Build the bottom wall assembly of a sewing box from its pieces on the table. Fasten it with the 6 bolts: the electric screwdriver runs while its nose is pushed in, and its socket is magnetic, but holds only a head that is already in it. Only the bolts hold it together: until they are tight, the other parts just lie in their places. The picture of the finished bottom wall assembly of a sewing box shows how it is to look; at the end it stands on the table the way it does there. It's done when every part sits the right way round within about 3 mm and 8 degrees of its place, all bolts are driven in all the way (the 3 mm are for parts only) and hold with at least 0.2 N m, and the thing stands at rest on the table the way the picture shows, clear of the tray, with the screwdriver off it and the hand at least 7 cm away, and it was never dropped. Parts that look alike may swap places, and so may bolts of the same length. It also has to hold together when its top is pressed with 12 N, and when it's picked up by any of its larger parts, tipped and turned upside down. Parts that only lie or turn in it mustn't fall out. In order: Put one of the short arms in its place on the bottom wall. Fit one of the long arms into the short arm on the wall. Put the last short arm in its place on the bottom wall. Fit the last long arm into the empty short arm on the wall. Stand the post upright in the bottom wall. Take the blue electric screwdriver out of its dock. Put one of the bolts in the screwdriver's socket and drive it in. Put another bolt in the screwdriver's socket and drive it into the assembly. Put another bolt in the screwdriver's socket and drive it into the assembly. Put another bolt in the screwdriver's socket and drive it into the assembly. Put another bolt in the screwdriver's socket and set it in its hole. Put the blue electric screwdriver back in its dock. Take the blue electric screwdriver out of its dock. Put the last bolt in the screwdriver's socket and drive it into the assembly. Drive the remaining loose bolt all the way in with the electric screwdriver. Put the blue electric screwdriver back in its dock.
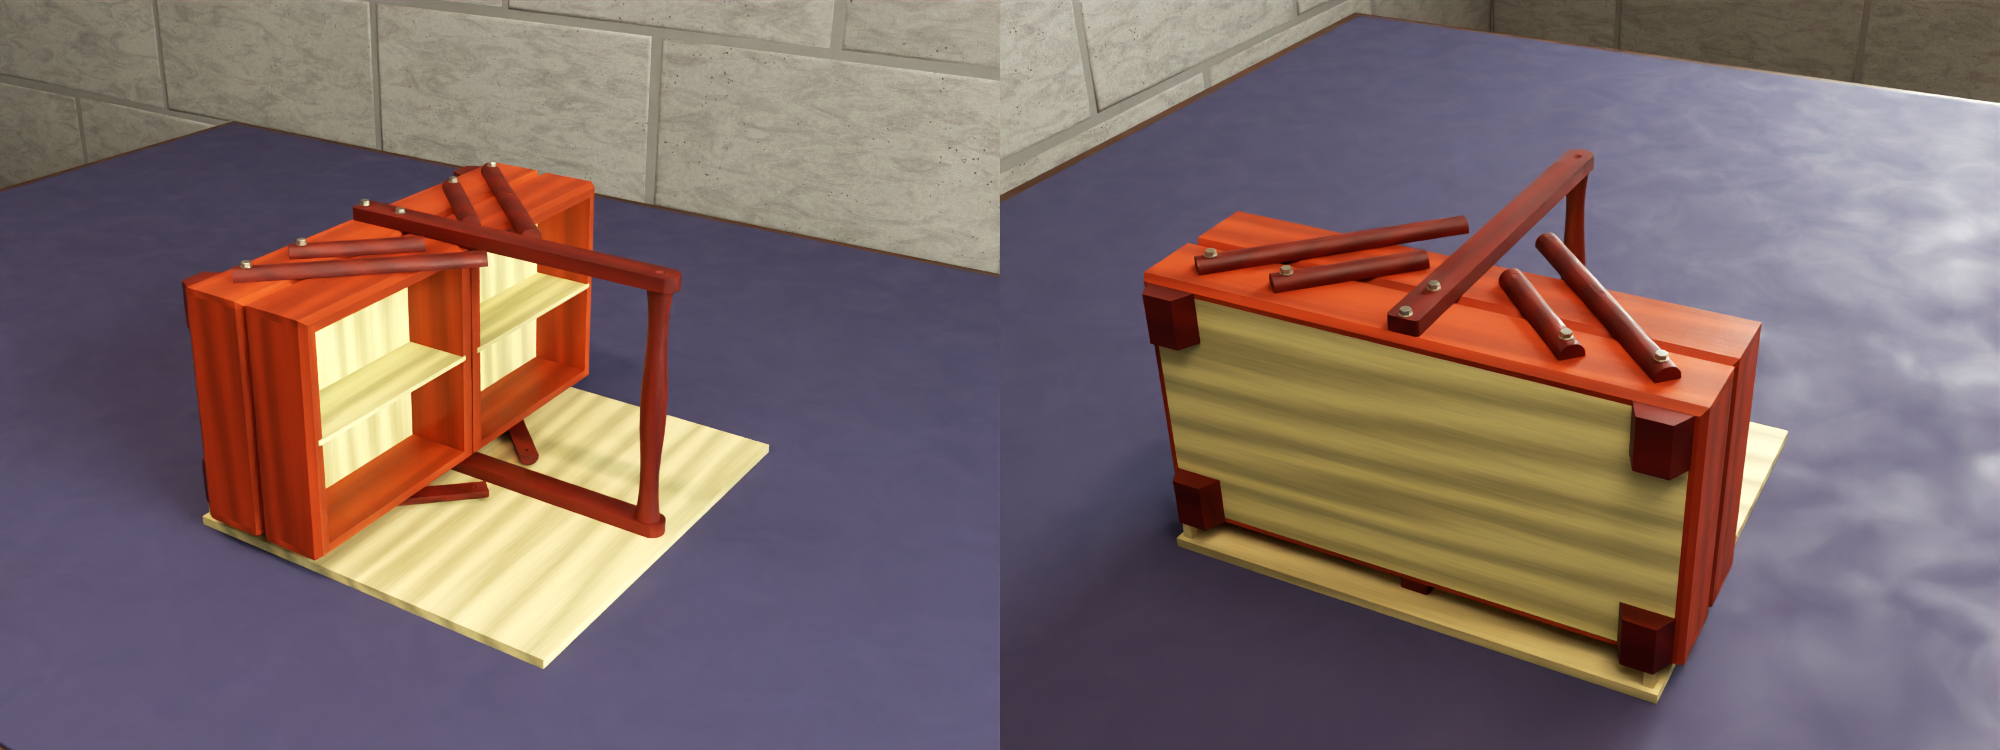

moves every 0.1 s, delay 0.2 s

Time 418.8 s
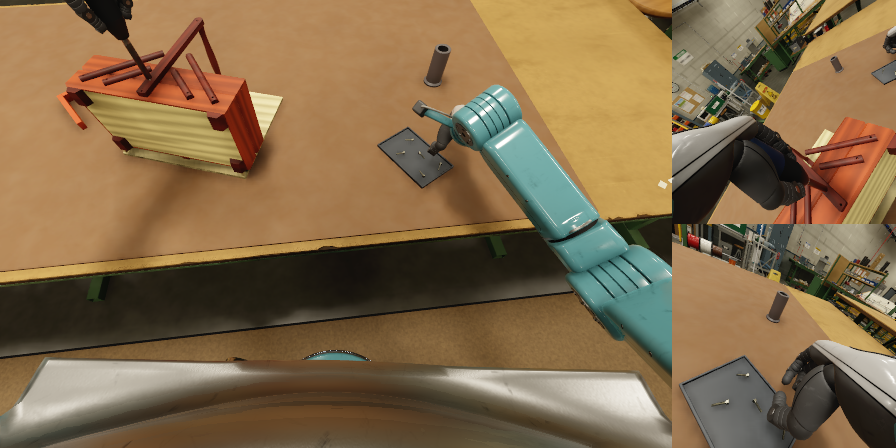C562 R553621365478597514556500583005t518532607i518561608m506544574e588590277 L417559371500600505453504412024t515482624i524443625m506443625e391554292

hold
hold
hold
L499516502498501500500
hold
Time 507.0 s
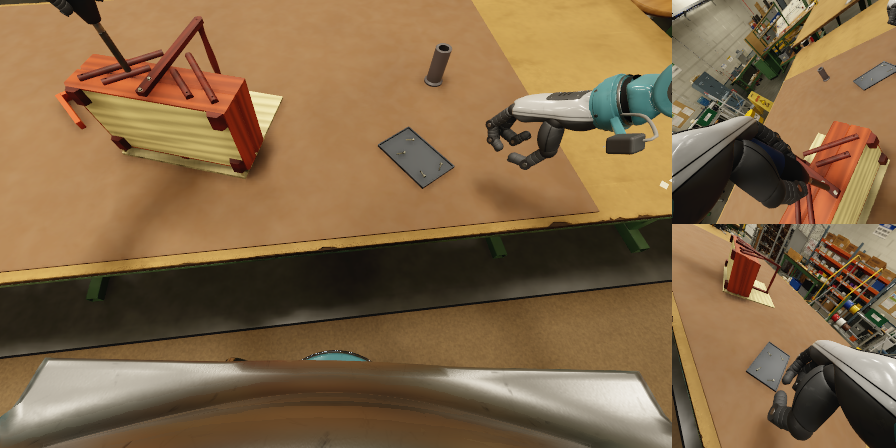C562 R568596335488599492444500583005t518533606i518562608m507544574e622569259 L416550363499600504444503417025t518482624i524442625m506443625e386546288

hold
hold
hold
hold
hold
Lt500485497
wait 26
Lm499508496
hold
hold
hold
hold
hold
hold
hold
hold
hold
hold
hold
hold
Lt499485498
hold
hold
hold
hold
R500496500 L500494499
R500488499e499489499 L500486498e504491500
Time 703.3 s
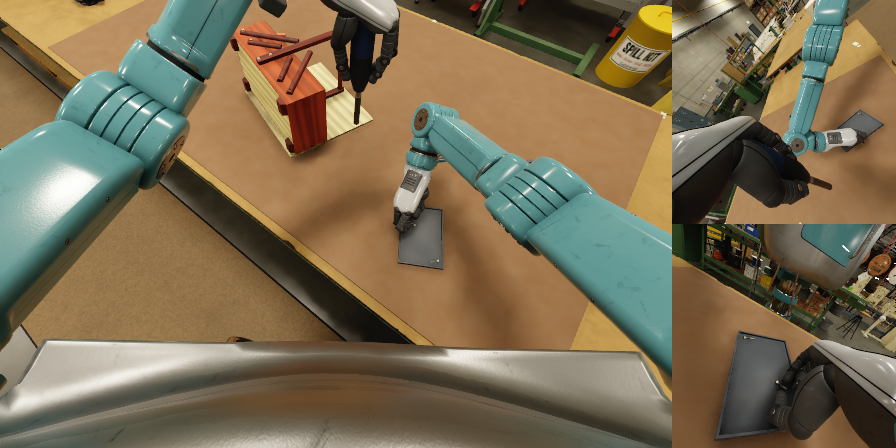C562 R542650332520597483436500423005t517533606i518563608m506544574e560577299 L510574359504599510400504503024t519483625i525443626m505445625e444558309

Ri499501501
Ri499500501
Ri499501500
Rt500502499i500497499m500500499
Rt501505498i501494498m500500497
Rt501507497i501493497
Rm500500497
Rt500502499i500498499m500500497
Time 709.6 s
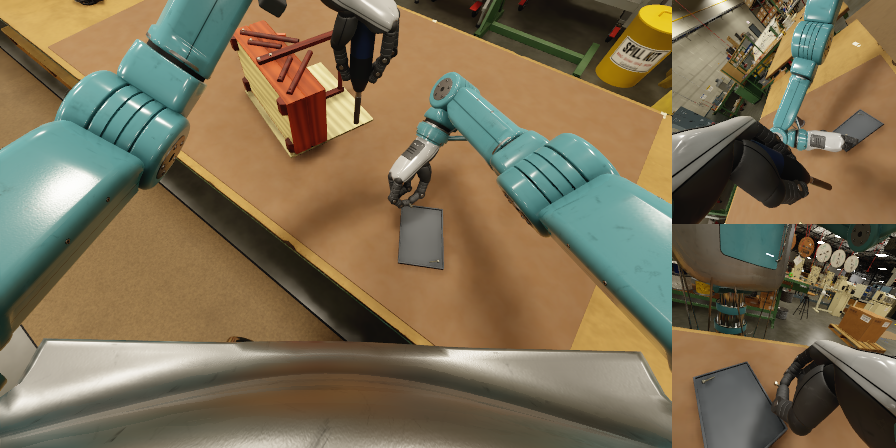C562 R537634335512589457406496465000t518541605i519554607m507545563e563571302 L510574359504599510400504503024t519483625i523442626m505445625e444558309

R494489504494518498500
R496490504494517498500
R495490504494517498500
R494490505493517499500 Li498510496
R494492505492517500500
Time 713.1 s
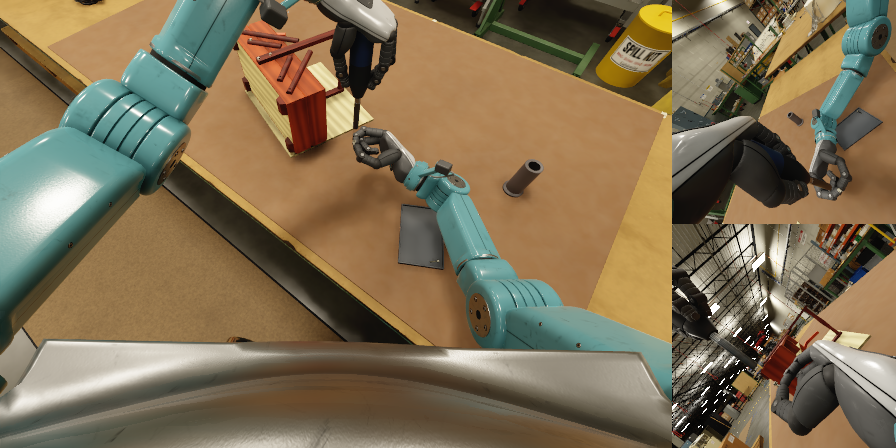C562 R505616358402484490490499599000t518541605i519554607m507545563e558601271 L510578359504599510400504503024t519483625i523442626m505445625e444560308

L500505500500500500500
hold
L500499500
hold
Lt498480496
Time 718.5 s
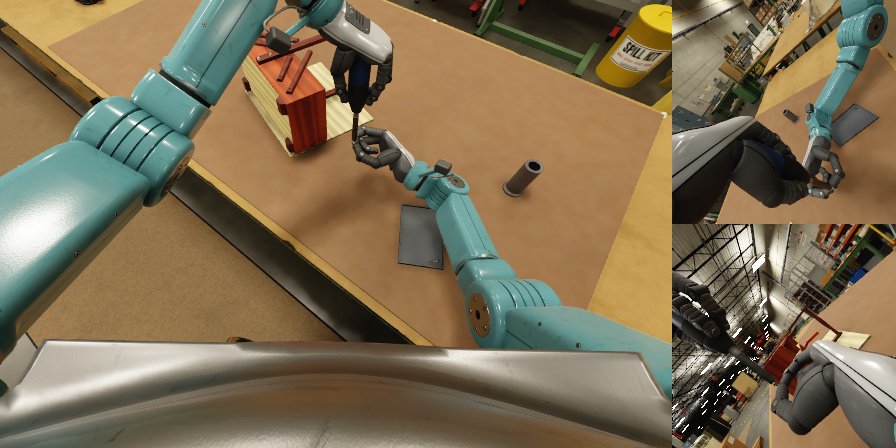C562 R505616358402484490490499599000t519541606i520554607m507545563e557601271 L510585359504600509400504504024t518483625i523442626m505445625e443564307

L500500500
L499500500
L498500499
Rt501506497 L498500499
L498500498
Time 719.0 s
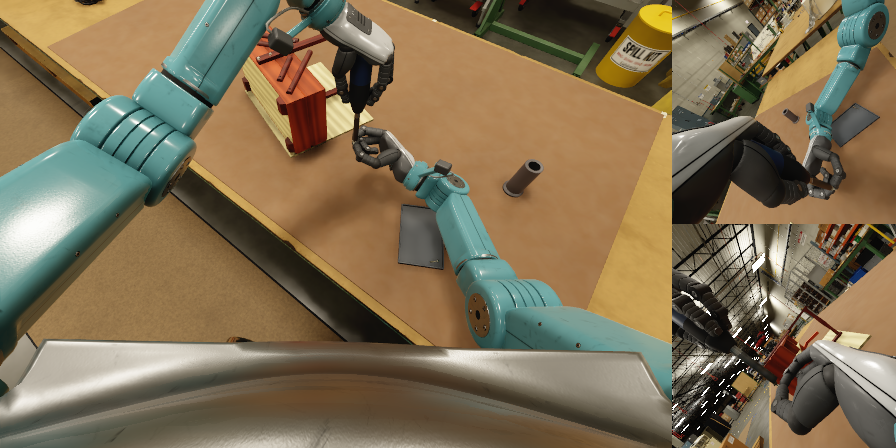C562 R505616358402484490490500599000t519541606i520554607m507545563e557601271 L510586359504600509400504504024t518483625i523442626m505445625e444564307

L500500498
L501500498
L502499499
L502499500i499509497
L501499501
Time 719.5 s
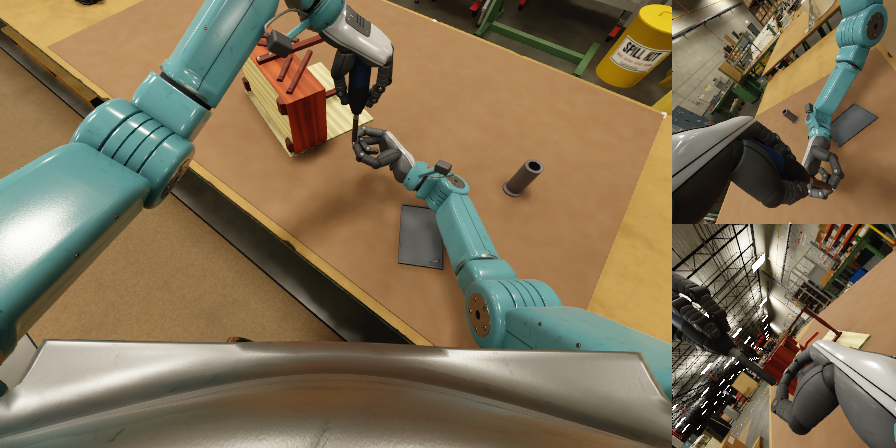C562 R505616358402484490490500599000t519541606i520554607m507545563e557601271 L510586358504600509400503504024t518483625i523443626m505445625e443565307

L500500501
Lt499480496
L499499500
hold
L499499499
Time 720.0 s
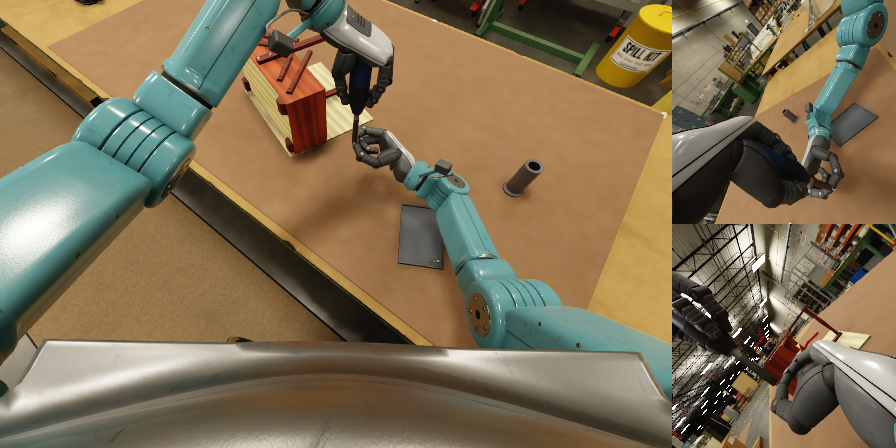C562 R505616358402484490490499599000t519541606i520554607m507545563e557601272 L510586359503600509400503504024t518483625i524443626m505445625e444564307

L500499499
L501500499
hold
L501500500
hold
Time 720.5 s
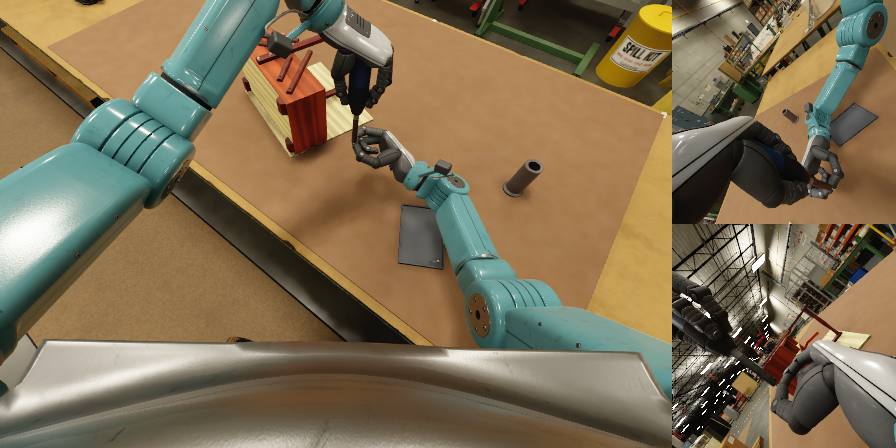C562 R505616358402484490490500599000t519541606i520554607m507545563e557601271 L510586359504600509400503504024t518483625i524443626m505445625e443565307

L500500500500498499500
L500500501500491499500
L500500501500484500500t500480496
L500499501500481500500
L500499501500480500500
L499500501500480499500
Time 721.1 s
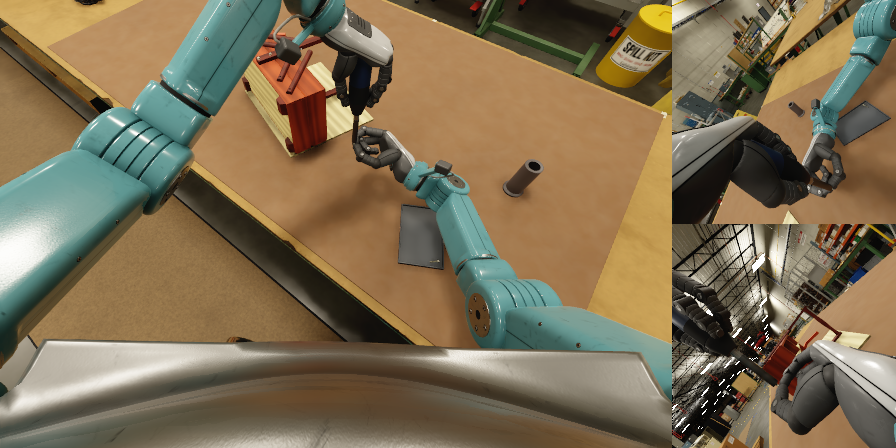C562 R505616358402484490490499599000t519541606i520554607m507545563e557601272 L510586359502600509401503485024t518483625i524443626m505445625e442568305

L499500501500481499500
L499500501500481500500i498509496
L500500501500480500500
L500499501500480500500
L499499501500481500500i498509497
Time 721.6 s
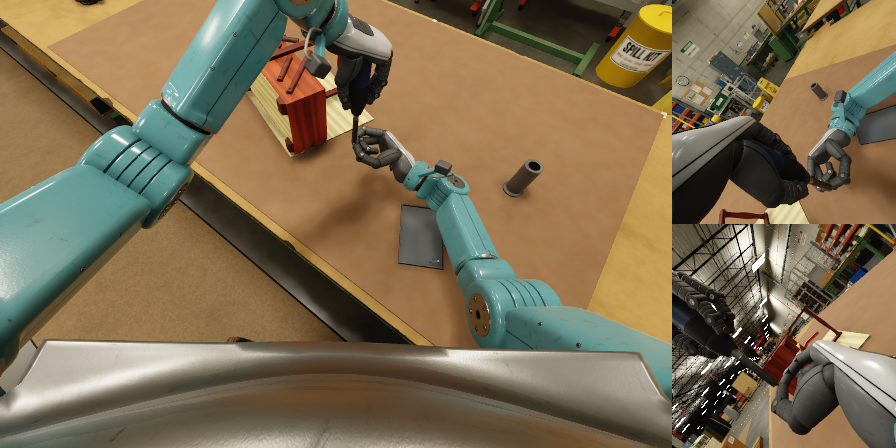C562 R505616358402484490490500599000t519541606i520554607m507545563e557601271 L510586360498600509411503454024t518483625i524443626m505445625e441571304

L499500501500481500500
L499500501500480499500
L500499501500480500500
L500499500500481500500
L499499500500481500500
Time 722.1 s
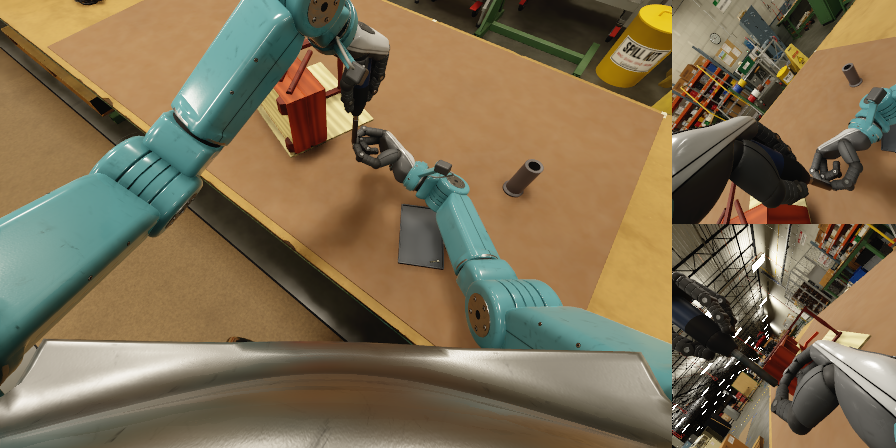C562 R505616358402484490490500599000t519541606i520554607m507545563e557601271 L509587361495600508433503426024t518483625i524443626m505445625e443573302

L499500500500482500500
L500500500500489500500
L500500500
hold
Lt501480496
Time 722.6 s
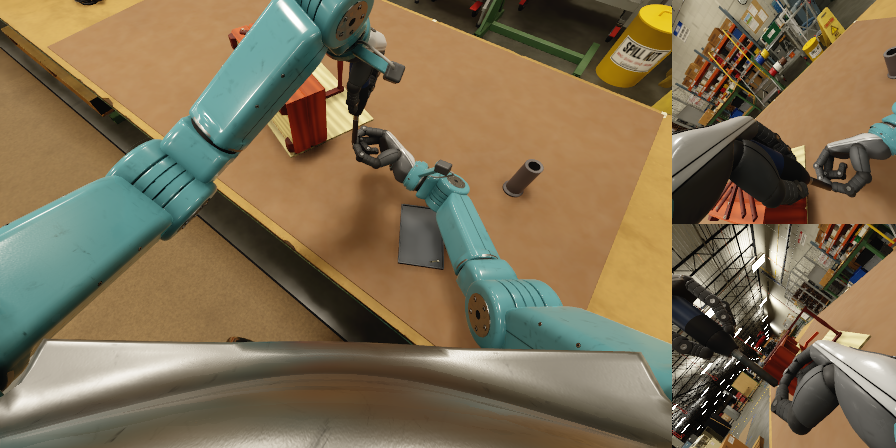C562 R505616358402484490490500599000t519541606i520554607m507545563e557601272 L508587361493600507456503410024t518483625i524443626m505445625e447574302

hold
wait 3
Le512509492
hold
Lt500480496
L500499500
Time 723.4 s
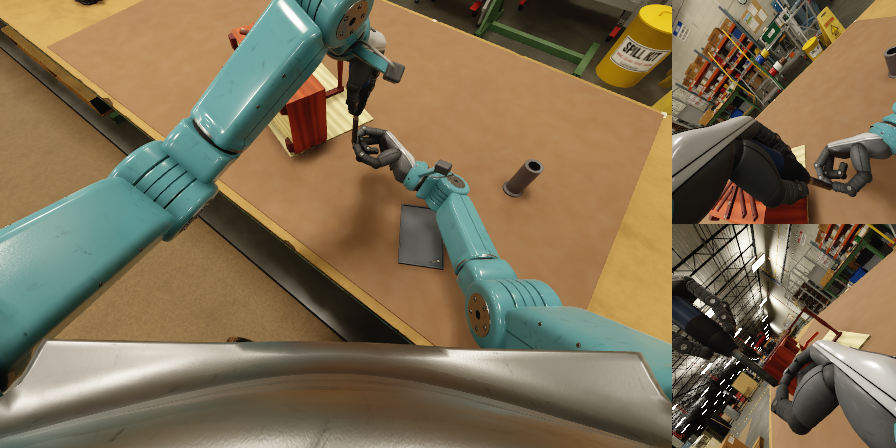C562 R505616358402484490490500599000t519541606i520554607m507545563e557601272 L508587361493600506456502410024t519483625i524443626m505445625e450576300

hold
hold
L500498500
L499498500
L499497500
hold
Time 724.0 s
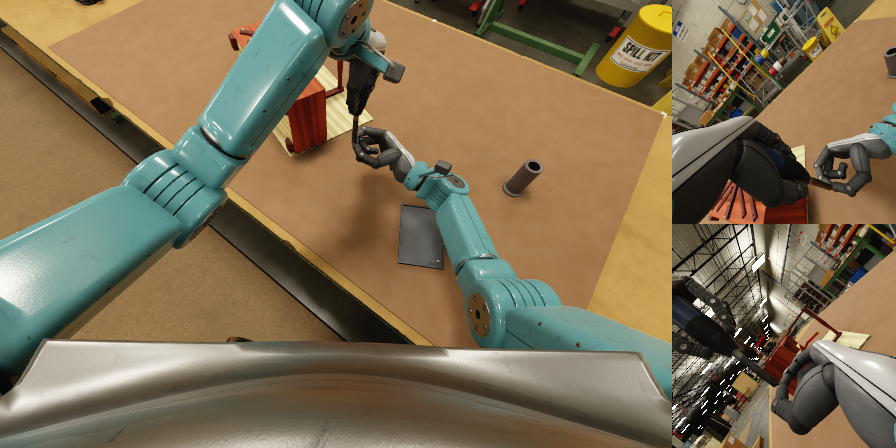C562 R505616358402484490490499599000t519541606i520554607m507545563e557601272 L508587361492600506456502410024t519483625i524443626m505445625e450576300

hold
hold
hold
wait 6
Le506503496
hold
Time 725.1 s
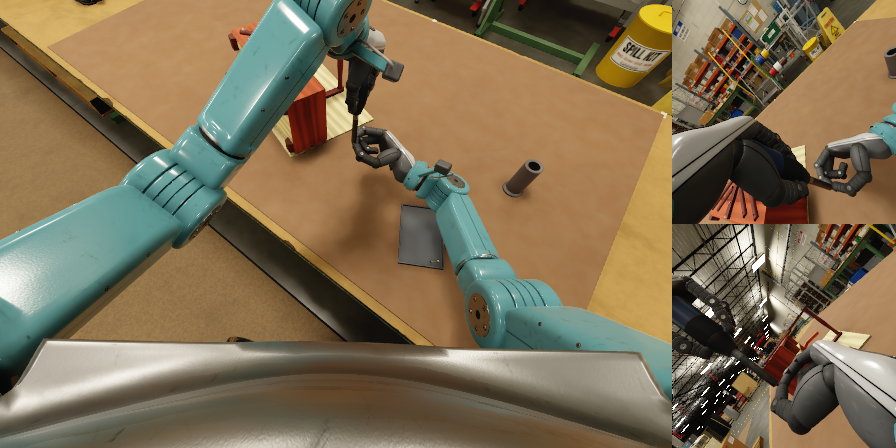C562 R505616358402484490490499599000t519541606i520554607m507545563e557601272 L508586361493600506456503410024t519483625i524442626m505445625e450576300

hold
hold
hold
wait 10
Rt500504498i500496498
Rt500501499i500499499
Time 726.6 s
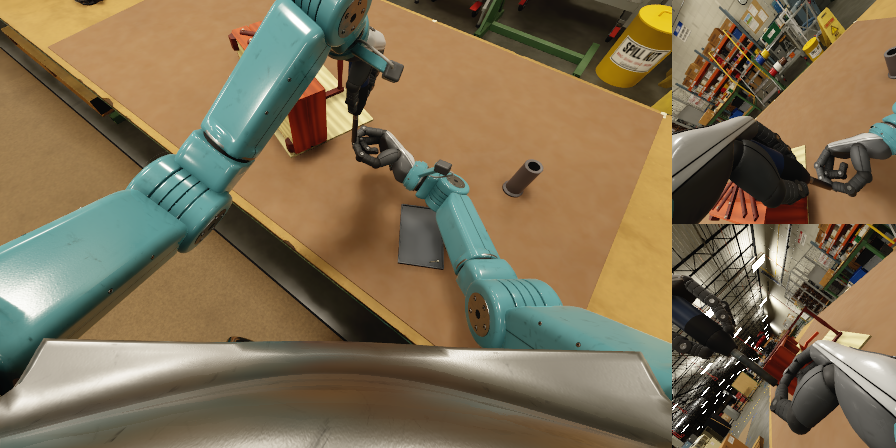C562 R505616358402484490490499599000t520541606i520554607m507545563e557601272 L508586361493600507456503410024t519483625i524442626m505445625e451577299

Rt500499500i500501500
Rt500498500i500502500
Rt500497500i500502500
Rt500497500i500503500
R500500500t499494500i499505500m500499505
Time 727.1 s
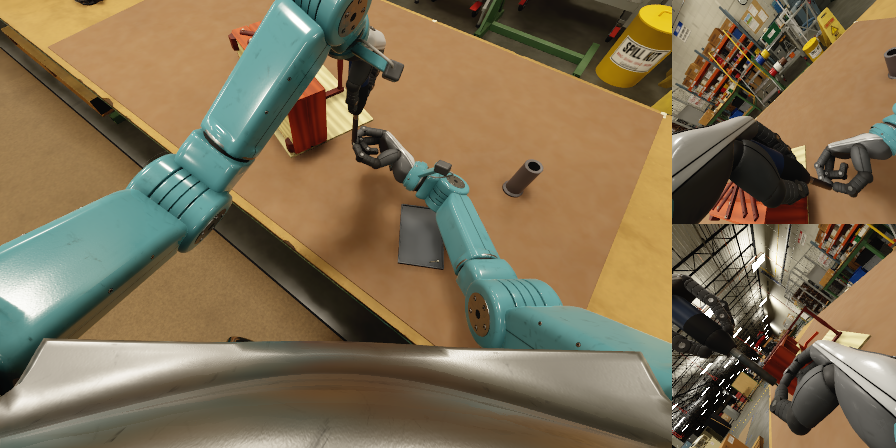C562 R505616358402484490490500599000t520540606i520555607m507545563e557601272 L508586361493600507456503410024t519483625i524442626m505445625e451577299

Rm500499506
Rt499496501m500500506
Rt499498501m500500506
Rm500499505
Rm500499504 L500498500e497498502
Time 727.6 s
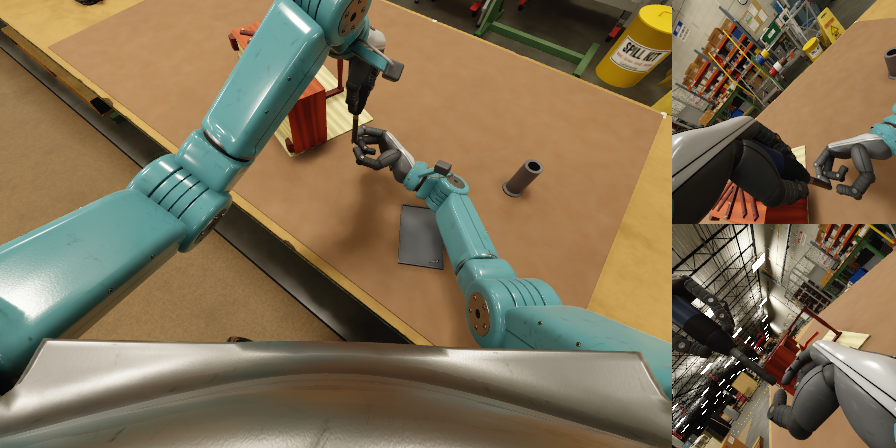C562 R505616358402484490490500599004t518533606i519561607m507544570e557601272 L508586361493600506456503410024t519483625i524442626m505445625e452577299

L500496500
L500493500e495493506
L500491499
L500489500e495490507
L500488500
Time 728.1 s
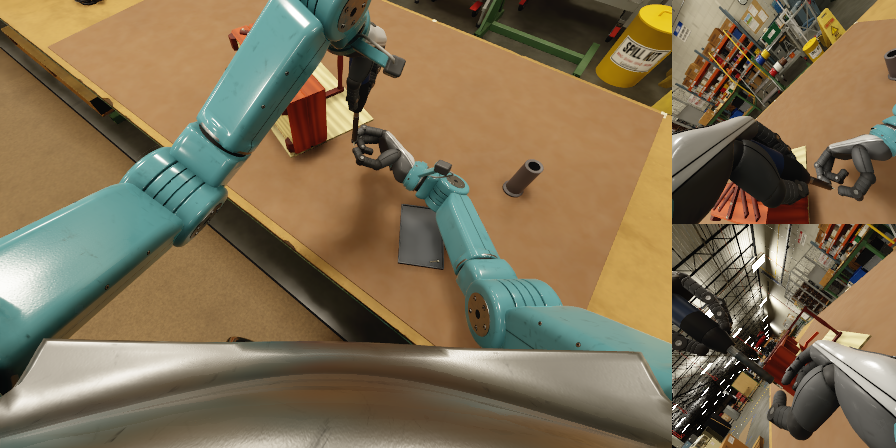C562 R505616358402484490490499599004t518533607i519561607m507543574e557601272 L508584361493600506456503410024t519483625i524442626m505445625e450575301

L500492500
hold
Lt499480496
hold
hold
hold
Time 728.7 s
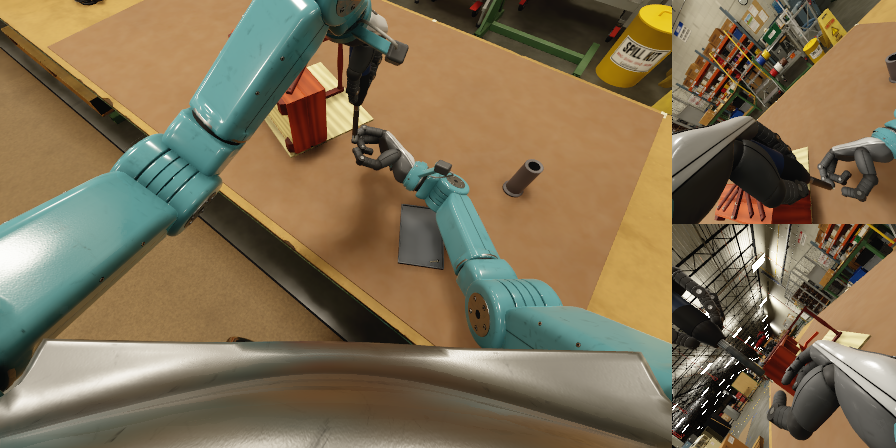C562 R505616358402484490490500599004t518533607i519561607m507543574e557601272 L508581361493600506456503410024t519483625i524442626m505445625e449572302

Li498510497m500511494
hold
hold
Li498510496
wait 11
Lt500480496
hold
hold
hold
hold
hold
hold
hold
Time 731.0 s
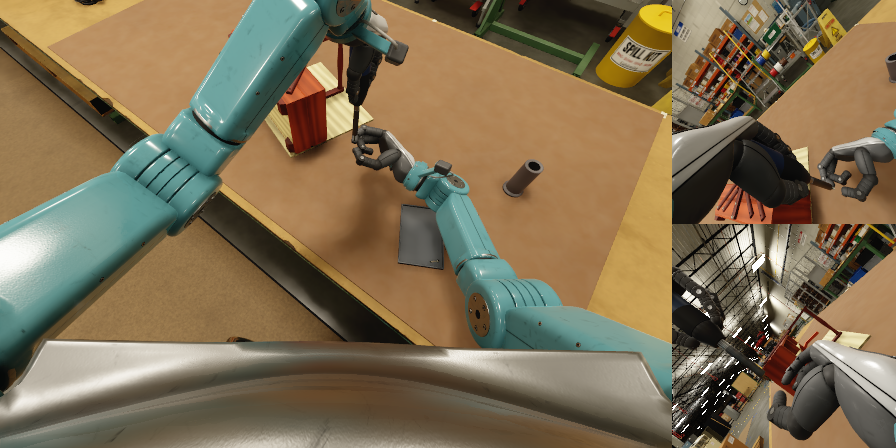C562 R505616358402484490490499599004t518533607i519561607m507543574e557601272 L508581361493600506456503410024t519483625i524443626m506445625e449572302

hold
hold
hold
hold
hold
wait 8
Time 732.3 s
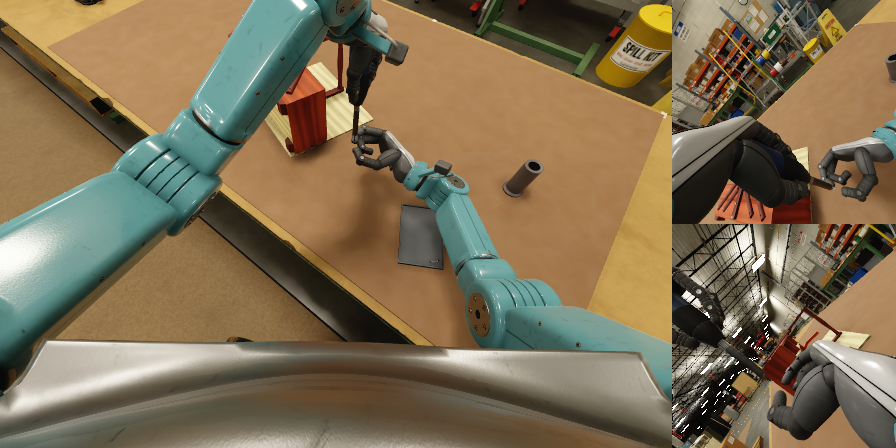C562 R505616358402484490490499599004t518533607i519561607m507543574e557601272 L508581361493600506456503410024t519483625i524443626m506445625e449572302

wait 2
R501500499 L499496501e496495503
R506502499 L496488503e491487508
R515505497i499501501 L492478507e486478513
R525507496500500499500 L486470513500501500500e480467517
R531507494501499496500 L482469518e478464516
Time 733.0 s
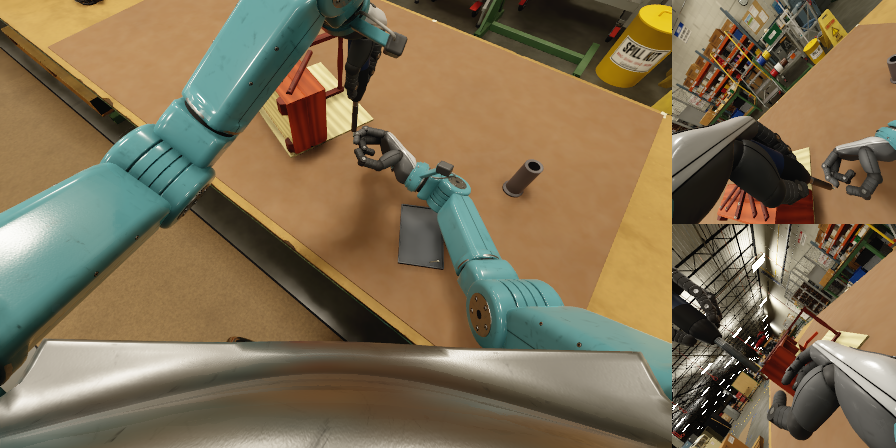C562 R508617357402484490490499599004t518533607i518561608m507543574e559601271 L507577362493600507456503410024t519483625i524443626m506445625e446567305

R530501494502498492500 L480477519
R526495494503496487500 L480488519499501499500
R522490495503495484500 L481495519
R520488495504495483500 L481498519
R520488495504495483500 L481499518
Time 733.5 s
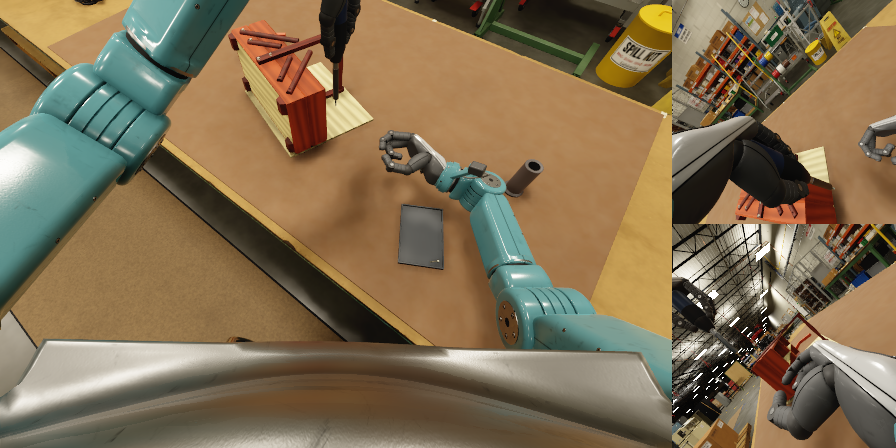C562 R521618355401499486486498599005t518533607i518562608m507543574e568602269 L498567371494600506454503411024t519483625i524443626m506445625e439557310

R520489495504495483500 L482498518
R520489495504495483500 L482499518501501500500
R519489494504495483500 L482500518
R519488494504495483500 L482499519
R519488495504495483500 L482498519
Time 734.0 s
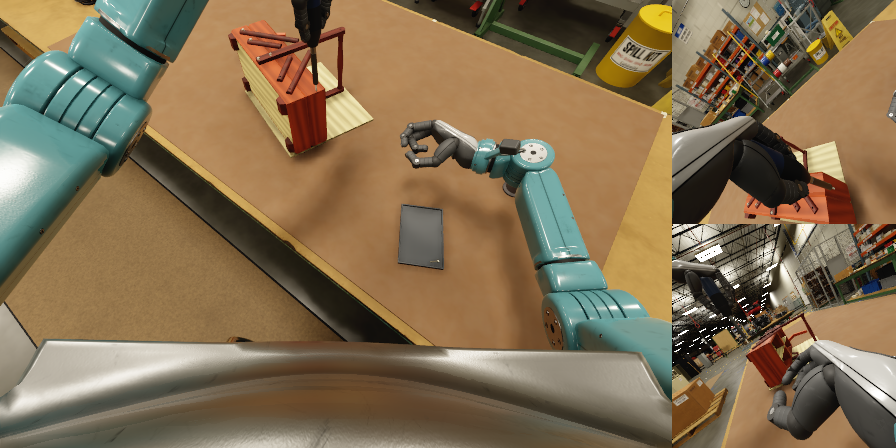C562 R533613351408534478476497597005t518533607i518562608m507543574e584599267 L487568382494600507453503412024t519483625i524443626m506445625e435554310

R520488495504495482500 L482498518500501500500
R519488495505495482500 L482499518
R519488495505495483500 L482500517
R518488494505495484500 L484500516
R518489494505495484500 L487501513
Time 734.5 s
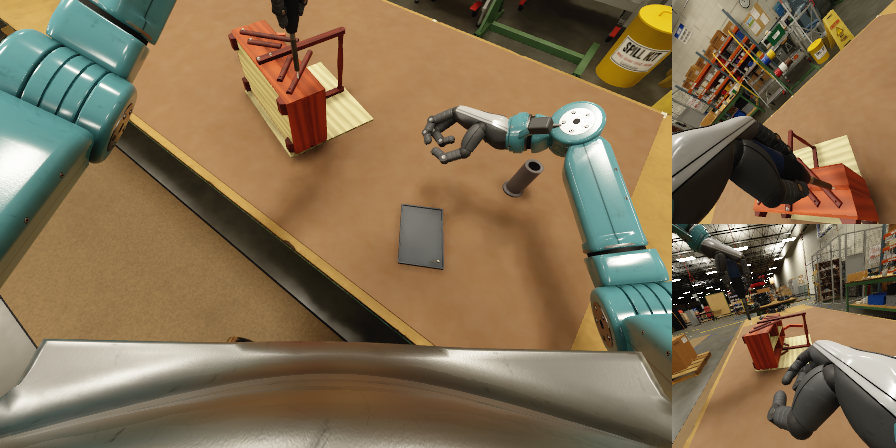C562 R543608349424560475467498595005t518533607i518562608m507543574e594594268 L478567390494600506452503412024t519483625i524443626m506445625e434550311

R518489494506494483500 L490501510
R518489494507494484500 L492502508500501501500
R517490494508494484500 L493503507
R517490494508494484500 L494504506
R517490494508494485500 L495504505
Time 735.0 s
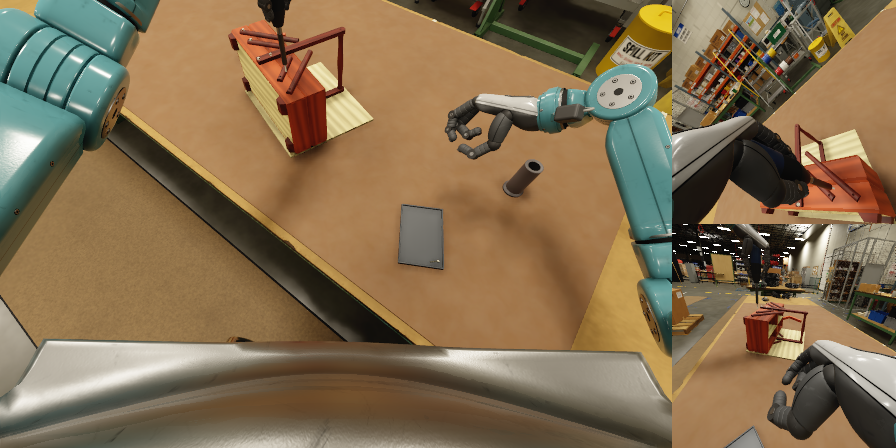C562 R554603346451584478457498590005t518533607i518562608m507543574e605585269 L472569397494600506451502413024t519483625i524443626m506445625e434546312

R517490494508494485500 L495504505
R516490494508494485500 L495503505
R516491494508494485500 L495503505
R514493494506495487500 L496503505
R510494496504496490500 L497502504
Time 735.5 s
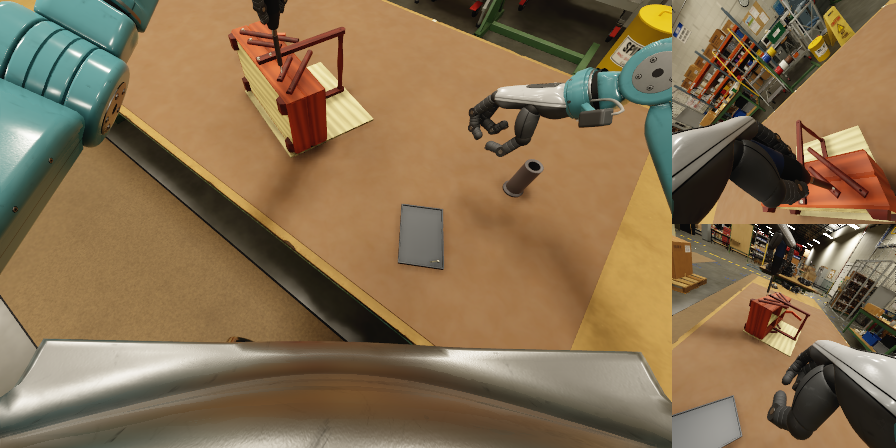C562 R563599343475596487448498585005t518533607i518562608m507543574e611580268 L469571399494600506451503413024t519483625i524443626m506445625e435545312

R507496498503498494500 L498501502
hold
R501500499
hold
L500499500
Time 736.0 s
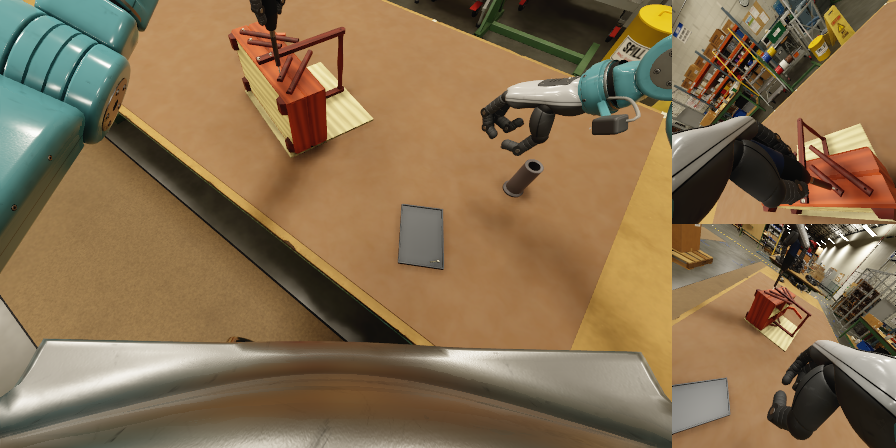C562 R568597342488599492444500583005t518533607i518562608m507543574e614577266 L468573401494600507452503413024t519483625i524443626m506445625e435544312

hold
hold
hold
hold
hold
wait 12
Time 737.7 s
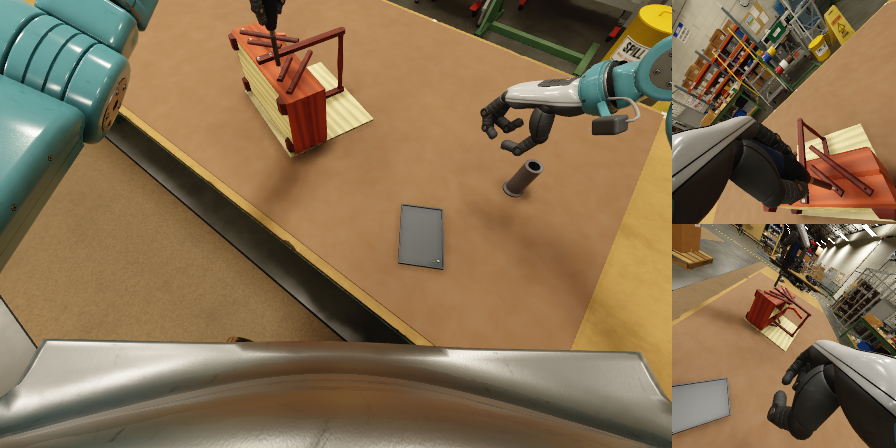C562 R568597342488599492444500583005t518533607i518562608m507543574e614577266 L468573401494600507452503413024t519483625i524443626m506445625e436544312

hold
hold
hold
hold
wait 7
L500500499
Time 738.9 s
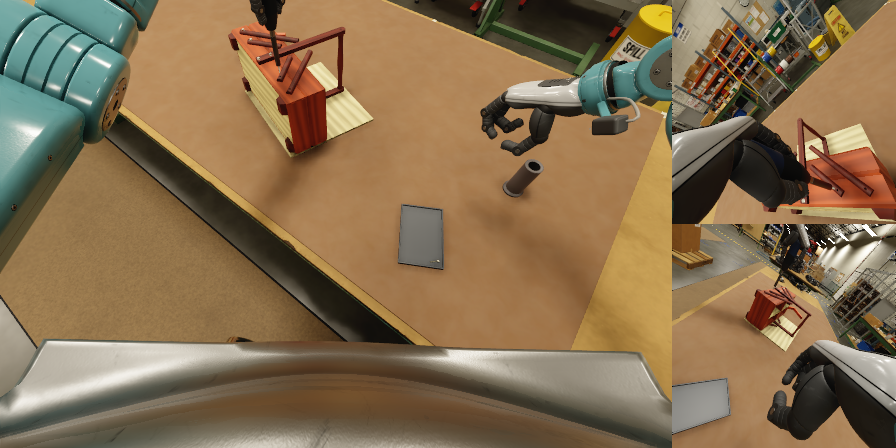C562 R568597342488599492444500583005t518533607i518562608m507543574e614577266 L468573401494600507452503413024t519483625i524443626m506445625e436544312

L500501498
L499502498
L500503498
L500502498
L500501499
hold
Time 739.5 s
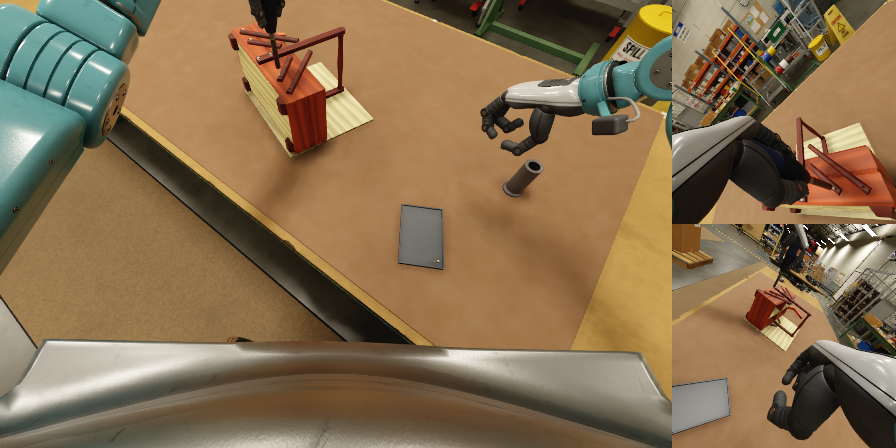C562 R568597342488599492444500583005t518533607i518562608m507543574e614577266 L468574400494600507452503413024t519483625i524443626m506445625e435546312

L500500500
L500501500
hold
L500499500
hold
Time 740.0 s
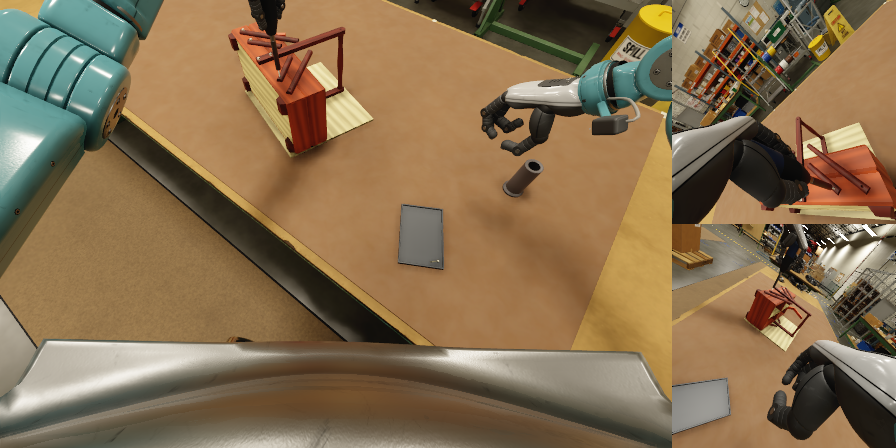C562 R568597342488599492444500583005t518533607i518562608m507543574e614577266 L468574400494600507452503413024t519483625i524443626m506445625e434547312

hold
hold
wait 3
L500498500
L500497500
L500497500501501500500
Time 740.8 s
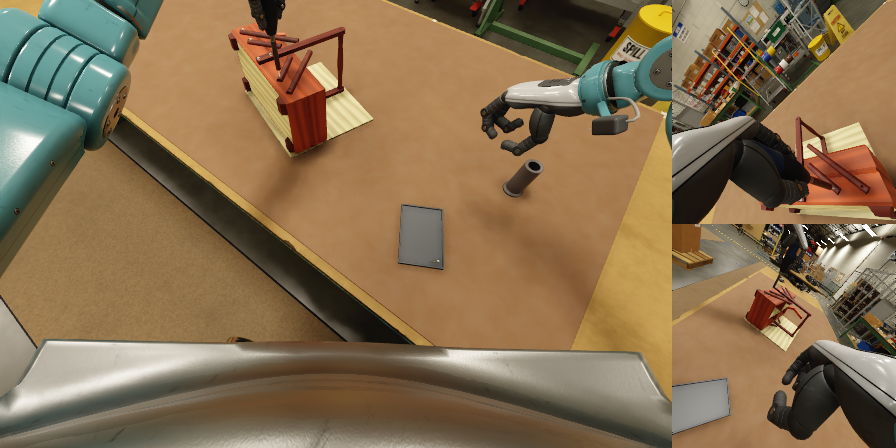C562 R568597342488599492444500583005t518533607i518562608m507543574e614577266 L468574400494600507452503413024t519483625i524443626m506445625e435546312

L501497499
hold
L500499500
hold
hold
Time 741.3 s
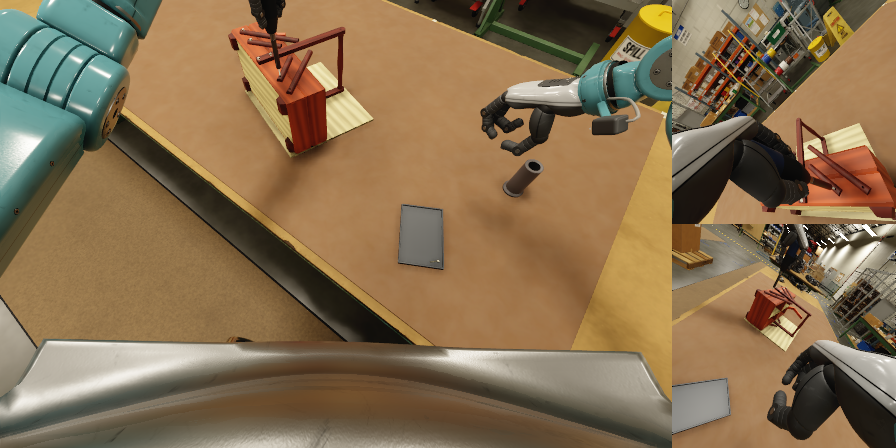C562 R568597342488599492444500583005t518533607i518562608m507543574e614577266 L468574400494600507451503413024t519483625i524443626m506445625e434547312

hold
hold
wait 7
Lm500512493
hold
Lm499511493
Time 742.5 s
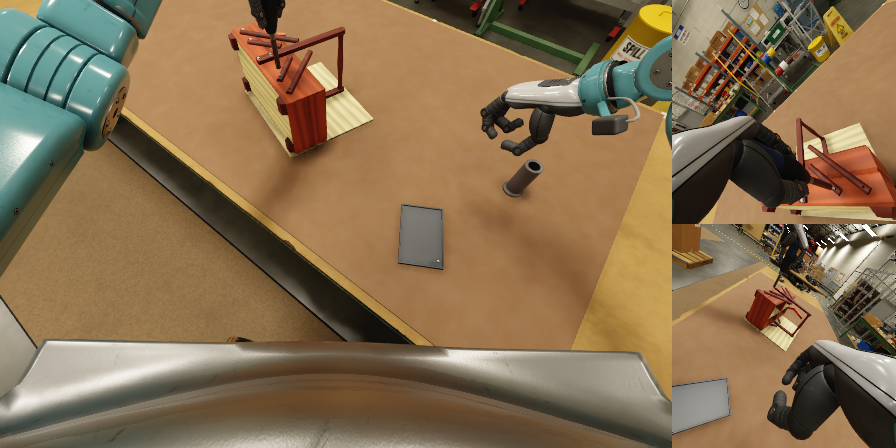C562 R568597342488599492444500583005t518533607i518562608m507543574e614577266 L468574400494600507451503413024t519483625i524443626m506445625e434547312

Li498509497m498511494
L500499499
L500499498
hold
L500501499
L500502499
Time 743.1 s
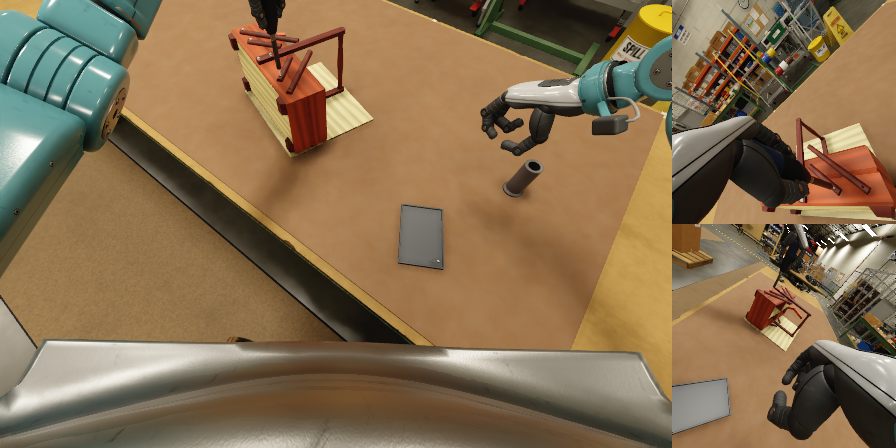C562 R568597342488599492444500583005t518533607i518562608m507543574e614577266 L468574400494600508451504413024t520483625i524442626m507445625e434547312

L500500500m498512493
L500499500t500480496
L500501499m499512493
hold
L500499499
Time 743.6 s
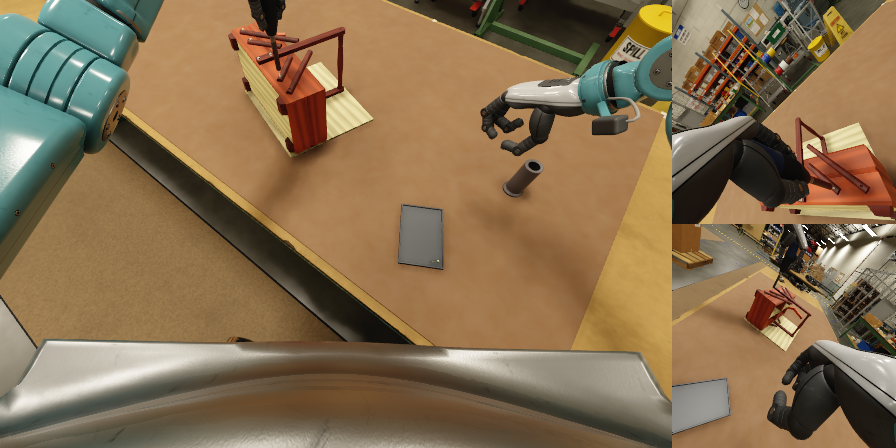C562 R568597342488599492444500583005t518533607i518562608m507543574e614577266 L468574400494600507451503413024t520483625i524442626m505445625e434548312

hold
L501499500
L501500501
hold
L500499500
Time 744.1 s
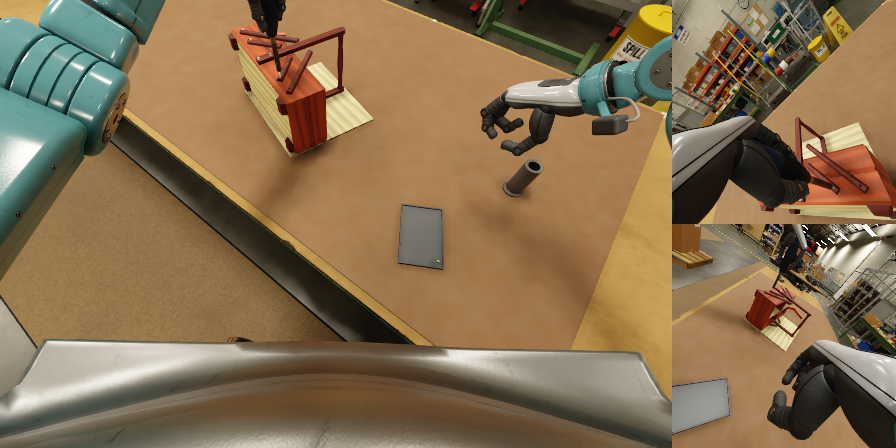C562 R568597342488599492444500583005t518533607i518562608m507543574e614577266 L468575400494600508451504413024t520483625i524442626m506445625e434548312

L499500499
L499501499
L499500500
L500499500t499480496
L501500499
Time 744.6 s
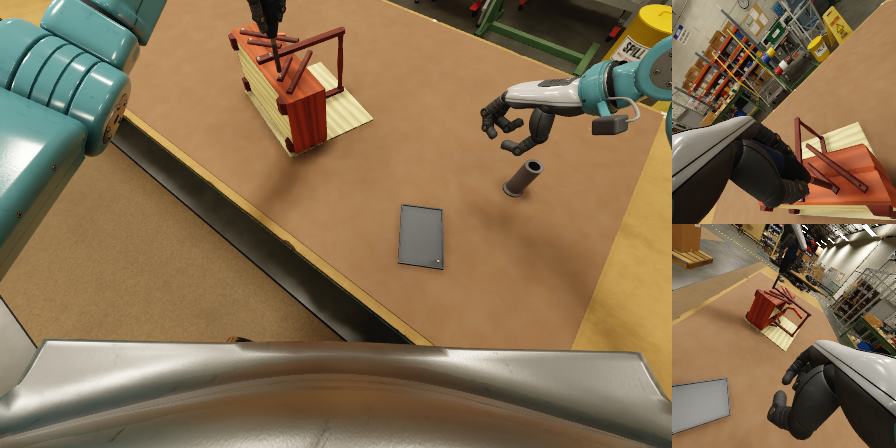C562 R568597342488599492444500583005t518533607i518562608m507543574e614577266 L468576400494600507451503413024t520483625i524442626m506445625e434548311

hold
hold
hold
L500500501
L500501501
